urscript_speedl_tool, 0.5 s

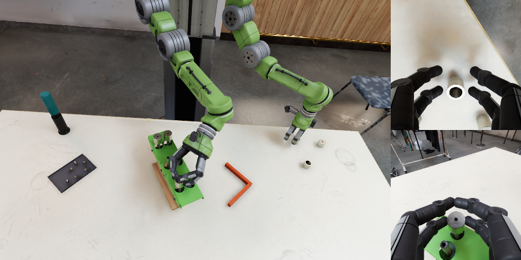R -5 635 363, -48 47 -74, -84 0 54, 0, tips 18 -8 142, 18 4 140, -18 20 146, -18 -20 146. L 505 803 696, 0 100 0, 66 0 75, 42, tips 18 29 146, 18 -29 147, -18 -29 146, -18 29 146. Base. Camera 1591, 5 75 66, 100 -7 0

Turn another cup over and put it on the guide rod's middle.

speedl(in_tool([-0.010, 0.003, 0.004, 0.00, 0.00, 0.00]), a=5) # right
rq_move(255) # right
set_thumb([0.000, 0.000, 0.000]) # right
set_index([0.000, 0.000, 0.000]) # right
set_middle([0.000, 0.000, 0.000]) # right
set_ring([0.000, 0.000, 0.000]) # right
speedl(in_tool([0.001, 0.001, 0.004, 0.00, 0.00, 0.00]), a=5) # left
rq_move(224) # left
set_thumb([0.000, -0.023, -0.004]) # left
set_index([0.000, 0.029, -0.007]) # left
set_middle([0.000, 0.028, -0.006]) # left
set_ring([0.000, -0.028, -0.006]) # left
set_base([0.000, 0.000, 0.000])
